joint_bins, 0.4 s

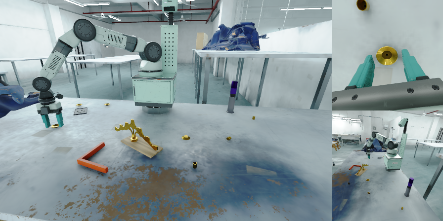R joints 51 68 1 75 -1 37 -65, 363 -478 21, 0 0 -100, -26 97 1, 56. Camera 1032 231 401, -92 -14 -36, -15 99 0

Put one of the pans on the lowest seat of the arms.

128 130 128 127 128 127 128 152
